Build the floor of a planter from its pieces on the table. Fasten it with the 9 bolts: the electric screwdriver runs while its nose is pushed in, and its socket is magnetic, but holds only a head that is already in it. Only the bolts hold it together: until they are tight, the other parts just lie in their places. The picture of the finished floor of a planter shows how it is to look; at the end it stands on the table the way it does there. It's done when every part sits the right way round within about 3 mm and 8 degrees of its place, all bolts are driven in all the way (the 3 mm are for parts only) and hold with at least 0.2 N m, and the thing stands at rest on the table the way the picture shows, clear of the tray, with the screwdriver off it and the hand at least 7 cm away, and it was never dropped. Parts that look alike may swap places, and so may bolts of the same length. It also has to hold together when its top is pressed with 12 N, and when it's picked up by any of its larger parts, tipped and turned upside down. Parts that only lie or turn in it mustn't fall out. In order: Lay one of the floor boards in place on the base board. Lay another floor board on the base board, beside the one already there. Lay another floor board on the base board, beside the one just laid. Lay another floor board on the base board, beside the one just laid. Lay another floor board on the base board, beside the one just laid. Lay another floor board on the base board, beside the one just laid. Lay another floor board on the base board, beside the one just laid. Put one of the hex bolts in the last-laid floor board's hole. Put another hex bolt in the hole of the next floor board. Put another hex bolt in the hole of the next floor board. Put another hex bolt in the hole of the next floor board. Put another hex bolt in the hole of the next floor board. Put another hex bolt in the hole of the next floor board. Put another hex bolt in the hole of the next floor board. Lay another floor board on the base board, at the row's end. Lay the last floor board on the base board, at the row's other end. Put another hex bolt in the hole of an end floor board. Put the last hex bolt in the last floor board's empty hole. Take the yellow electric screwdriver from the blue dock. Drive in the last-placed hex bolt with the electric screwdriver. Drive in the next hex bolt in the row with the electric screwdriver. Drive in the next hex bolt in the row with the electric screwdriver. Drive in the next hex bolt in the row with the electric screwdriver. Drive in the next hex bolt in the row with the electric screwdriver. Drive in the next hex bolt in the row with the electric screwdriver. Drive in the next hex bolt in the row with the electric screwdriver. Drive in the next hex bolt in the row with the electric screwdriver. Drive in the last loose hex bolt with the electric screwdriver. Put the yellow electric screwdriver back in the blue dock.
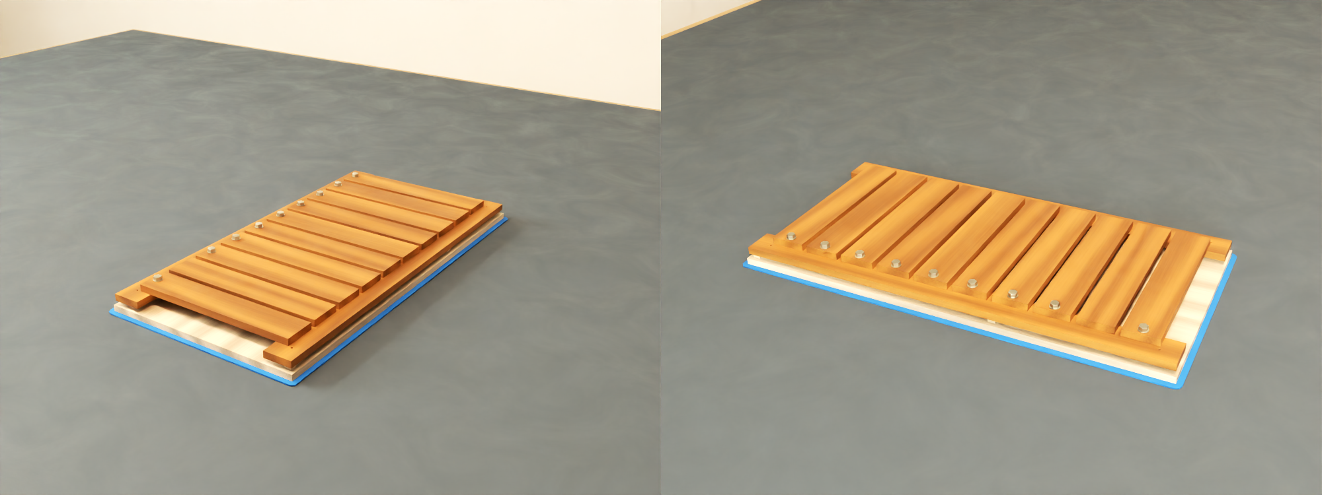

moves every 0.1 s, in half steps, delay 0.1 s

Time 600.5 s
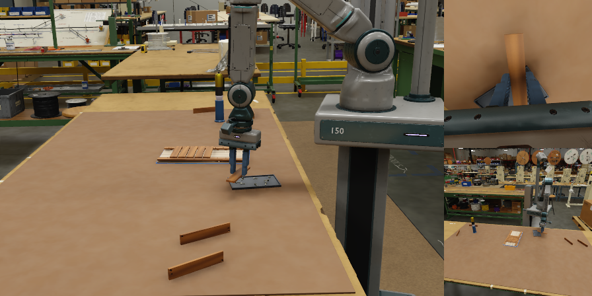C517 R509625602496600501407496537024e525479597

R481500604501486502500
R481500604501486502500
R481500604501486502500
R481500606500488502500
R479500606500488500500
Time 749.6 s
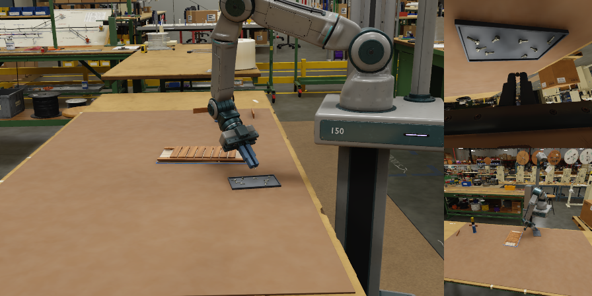C517 R522624617542567439587489547006e512505623

R488504620566486499500
R486504620564488507500
R486504620560490514500
R486502620557490520500
R486500620554490525500
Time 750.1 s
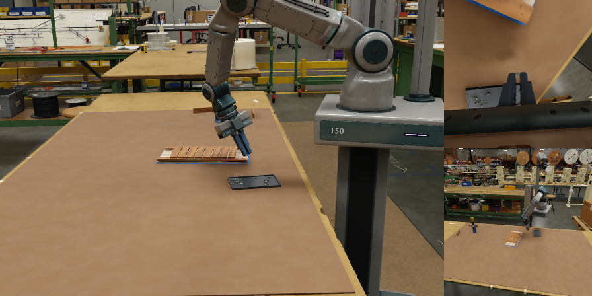C517 R518625648541591488585468542006e512500608

R482500617548490532500
R480500617543490537500
R478500616536490539500
R477498614529490542500
R482496603521492540500
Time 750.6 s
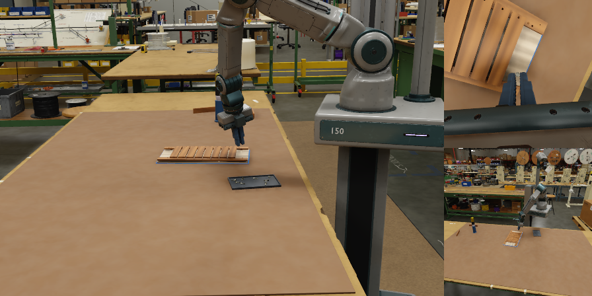C517 R513625678511596526590479539006e515495613

R485496589514492536500
R486504569509492531500
R488522549507494524500
R492532527e539524579
R496528507501498506500e512524538
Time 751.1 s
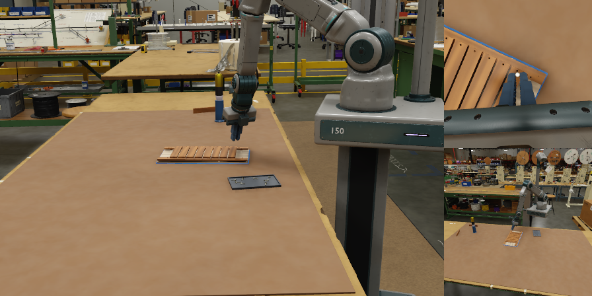C517 R509627696484592535590499543006e534488651

R499518498
hold
hold
R500502500
hold
